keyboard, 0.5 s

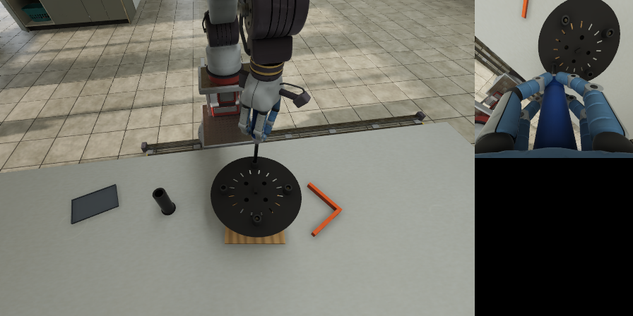R 40 361 370, -4 100 4, -52 1 -85, 3, tips 18 -9 146, 18 10 146, -18 10 146, -18 -9 146. Base. Camera 672, -2 78 62, 100 3 0

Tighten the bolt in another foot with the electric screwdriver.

> f3 w1 e18 x3
